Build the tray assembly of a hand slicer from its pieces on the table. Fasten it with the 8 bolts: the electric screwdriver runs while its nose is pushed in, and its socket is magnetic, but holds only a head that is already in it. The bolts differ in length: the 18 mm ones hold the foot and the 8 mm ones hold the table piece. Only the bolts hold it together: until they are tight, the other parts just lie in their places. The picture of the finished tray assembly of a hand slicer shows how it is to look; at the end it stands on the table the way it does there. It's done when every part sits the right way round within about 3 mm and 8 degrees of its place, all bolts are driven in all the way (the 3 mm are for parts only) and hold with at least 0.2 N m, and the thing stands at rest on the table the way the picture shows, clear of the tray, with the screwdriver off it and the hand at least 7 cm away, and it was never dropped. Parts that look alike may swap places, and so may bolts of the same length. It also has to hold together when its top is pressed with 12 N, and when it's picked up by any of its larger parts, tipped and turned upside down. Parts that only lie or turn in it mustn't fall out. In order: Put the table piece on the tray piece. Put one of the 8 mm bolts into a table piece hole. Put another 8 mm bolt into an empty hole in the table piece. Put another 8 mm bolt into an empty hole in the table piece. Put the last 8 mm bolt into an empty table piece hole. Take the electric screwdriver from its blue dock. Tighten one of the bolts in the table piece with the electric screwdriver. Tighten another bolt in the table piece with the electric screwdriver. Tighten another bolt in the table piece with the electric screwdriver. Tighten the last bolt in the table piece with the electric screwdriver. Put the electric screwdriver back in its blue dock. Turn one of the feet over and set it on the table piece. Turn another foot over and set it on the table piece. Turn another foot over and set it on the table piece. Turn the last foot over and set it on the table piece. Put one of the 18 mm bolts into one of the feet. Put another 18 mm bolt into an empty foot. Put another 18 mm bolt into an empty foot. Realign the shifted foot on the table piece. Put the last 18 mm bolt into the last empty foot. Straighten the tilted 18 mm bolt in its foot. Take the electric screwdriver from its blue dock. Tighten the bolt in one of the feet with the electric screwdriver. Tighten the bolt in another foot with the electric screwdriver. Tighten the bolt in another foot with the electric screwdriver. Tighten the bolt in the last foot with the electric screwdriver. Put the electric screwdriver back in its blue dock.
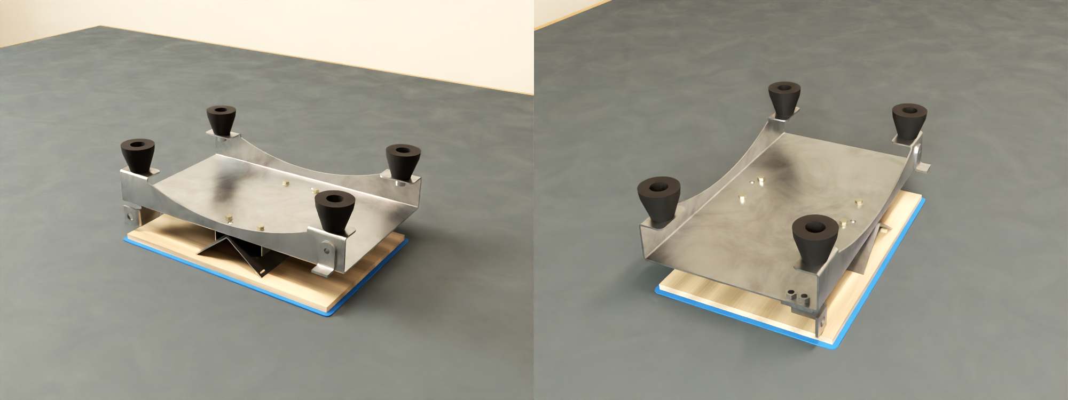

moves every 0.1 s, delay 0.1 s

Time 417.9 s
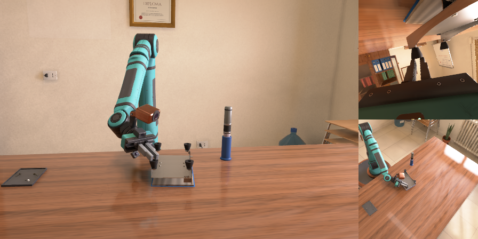C512 R481578478559529425579500562011

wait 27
R500497501
R501492501
R500485501500501501500
R496474500502503502500
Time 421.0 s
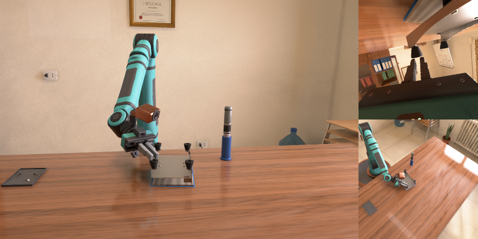C512 R481577478559529425579500562011

R491469498505506503500
R482473494511513506500
R477481492515518509500
R476488491516520509500
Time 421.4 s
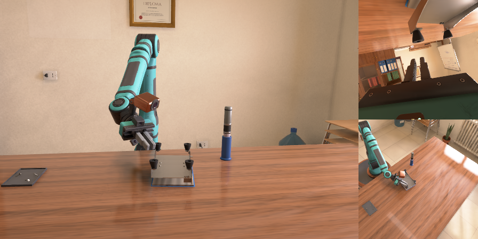C512 R477568476550538422584499554011

R478492493514518508500
R481495494512516506500
R483496495511514505500
R483496495511514504500
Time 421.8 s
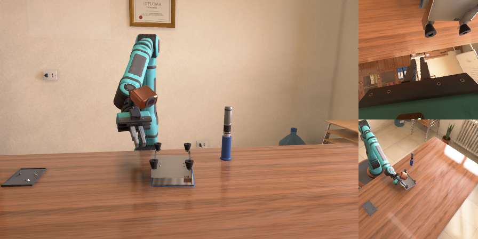C512 R470566474529556422594500535011

R482496495512514503500
R481497496513515503500
R478497497515517502500
R475497498517519502500
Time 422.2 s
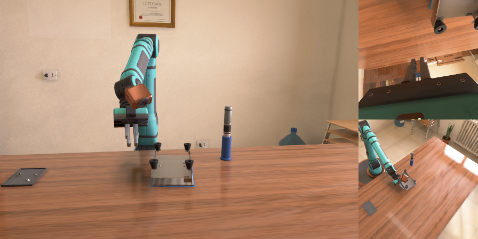C512 R464565471514568428598500519011

R470496498519524501500
R465495497521529500500
R462496499522533498500
R461498502521535496500
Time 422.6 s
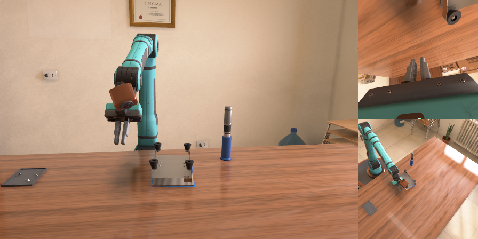C512 R453564470494583445599499489011

R461500505519536494500
R461501508516537493500
R461504509514538493500
R461506510511539493500
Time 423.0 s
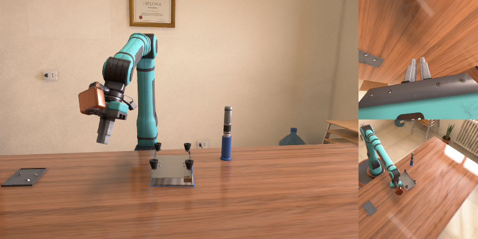C512 R439564471482594470585499447011

R462509512508540493500
R462511515506540494500
R463512517504540494500
R463512517503540494500
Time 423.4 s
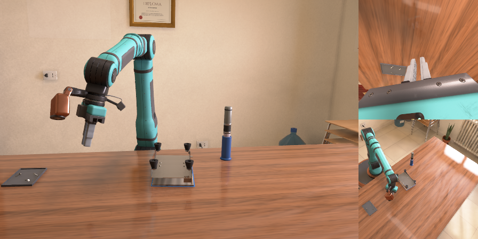C512 R425568475480597488551500414011

R463513517502541494500
R463514517502541494500
R464514517501541495500
R464514516500540495500
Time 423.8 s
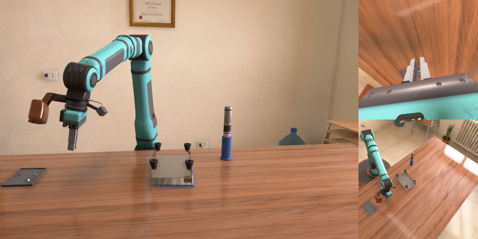C512 R412573480484599500503500400011

R464513514499540495500
R463511513498540495500
R463510512498540495500
R464511513497540495500
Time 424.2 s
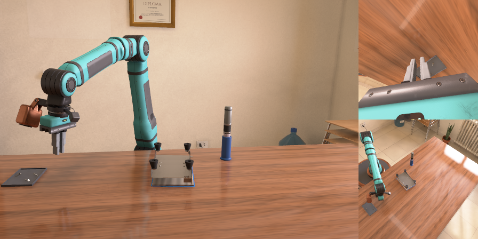C512 R399577484492600504455500411011

R465512514497540496500
R465512515496540496500
R464511515495540497500
R462511514495540498500
